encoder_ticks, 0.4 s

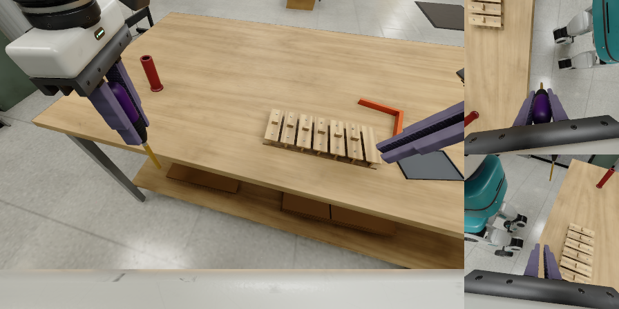R joints 56 90 -39 120 -54 84 -53, 337 -274 172, 3 56 -83, 100 -5 1, 11. L joints 96 42 -67 116 107 -112 -15, 367 166 196, 0 0 -100, -100 5 0, 31. Torso joints 240. Base. Camera 142 0 438, 58 0 -82, 0 -100 0
2685,3070,1601,3415,1429,3006,1440,11,3141,2521,1284,3363,3260,775,1879,31,240,0,0,2048

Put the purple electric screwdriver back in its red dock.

2693,3174,1557,3439,1481,2961,1391,10,3158,2478,1260,3334,3251,790,1847,0,240,99,-9,1915
